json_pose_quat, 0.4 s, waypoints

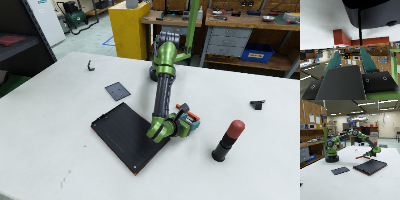R 412 -113 46, -16 87 -47, -97 -22 -8, 53. Camera 678 -441 542, -65 33 -69, 47 88 -2
{"arm": {"position": [0.412, -0.113, 0.046], "rotation": [0.349, -0.683, 0.516, 0.382], "gripper": 0.053}}

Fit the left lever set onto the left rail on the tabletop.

{"arm": {"position": [0.412, -0.113, 0.056], "rotation": [0.349, -0.685, 0.516, 0.378], "gripper": 0.047}}
